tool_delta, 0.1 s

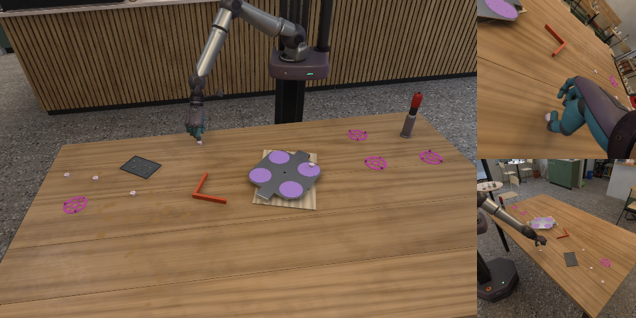R -201 827 1197, 2 100 4, -15 4 -99, 17, tips 17 24 107, 17 69 108, 6 44 74, -10 40 66, -21 39 59. Base. Camera 877, -3 62 78, 100 4 0

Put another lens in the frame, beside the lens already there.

R482487506496498500501t500500500i500500500m500500500r500500500l501500500
